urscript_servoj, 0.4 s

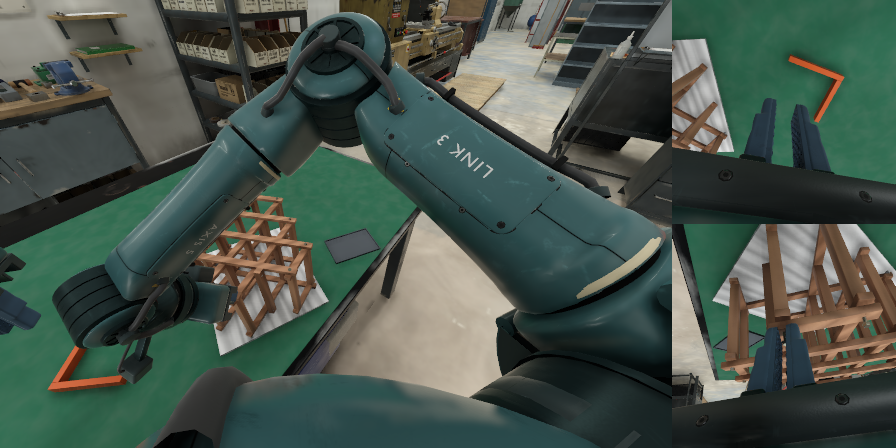R joints 110 -14 -116 97 -94 84 -38, 394 54 187, 45 -32 -84, 56 83 -2, 6. L joints 80 64 -66 116 -88 105 -139, 401 289 272, 1 0 -100, 17 99 0, 16. Torso joints 406. Base. Head -23 43. Camera 105 -33 579, 67 -29 -69, -39 -92 0
servoj([1.9187, -0.2414, -2.0287, 1.6998, -1.6450, 1.4646, -0.6599]) # right
rq_move(241) # right
servoj([1.3905, 1.1228, -1.1566, 2.0165, -1.5361, 1.8295, -2.4309]) # left
rq_move(218) # left
set_torso([0.406])
set_base([0.000, 0.000, 0.0000])
set_head([-0.4052, 0.7570])

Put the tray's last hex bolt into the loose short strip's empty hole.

servoj([1.9107, -0.2336, -2.0282, 1.6965, -1.6426, 1.4565, -0.6699]) # right
rq_move(255) # right
set_base([0.000, 0.000, -0.0001])
set_head([-0.4022, 0.7558])
